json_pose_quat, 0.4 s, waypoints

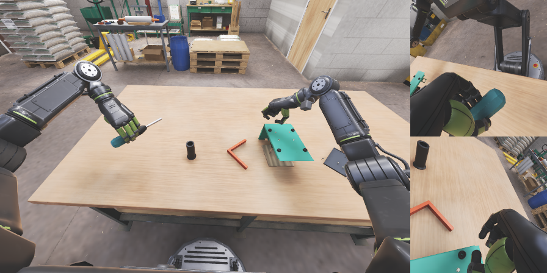R 612 -285 932, -1 0 -100, 60 80 0, 11, tips 17 29 106, 17 66 108, 7 43 74, -10 41 66, -21 39 59. L 453 311 976, -1 1 -100, 62 78 0, 27, tips 16 -25 124, 20 -68 126, 3 -67 126, -12 -66 122, -28 -63 109. Base. Head 2 47. Camera 104 3 1365, 68 2 -73, 3 -100 0
{"right": {"position": [0.612, -0.285, 0.932], "rotation": [0.003, -0.316, -0.949, 0.001], "gripper": 0.011, "thumb": [0.017, 0.029, 0.106], "index": [0.017, 0.066, 0.108], "middle": [0.007, 0.043, 0.074], "ring": [-0.010, 0.041, 0.066], "little": [-0.021, 0.039, 0.059]}, "left": {"position": [0.453, 0.311, 0.976], "rotation": [0.007, -0.329, -0.944, -0.003], "gripper": 0.027, "thumb": [0.016, -0.025, 0.124], "index": [0.020, -0.068, 0.126], "middle": [0.003, -0.067, 0.126], "ring": [-0.012, -0.066, 0.122], "little": [-0.028, -0.063, 0.109]}, "base": [0.000, 0.000, 0.000], "head": [0.034, 0.819]}

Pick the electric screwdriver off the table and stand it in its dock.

{"right": {"position": [0.612, -0.286, 0.933], "index": [0.017, 0.065, 0.108]}, "left": {"position": [0.457, 0.302, 1.006], "rotation": [0.067, -0.240, -0.968, -0.010], "gripper": 0.012, "thumb": [0.016, -0.063, 0.108], "index": [0.020, -0.044, 0.117], "middle": [0.004, -0.055, 0.121], "ring": [-0.012, -0.061, 0.120]}, "head": [0.035, 0.820]}
